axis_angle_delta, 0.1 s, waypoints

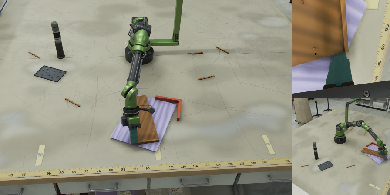R 655 -62 24, 42 5 -90, 88 20 43, 0. Camera 1506 -97 1079, -73 7 -68, 8 100 2

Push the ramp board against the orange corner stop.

position: 0.4 3.4 -0.2; rotation: 0.74 0.17 0.66 4.2
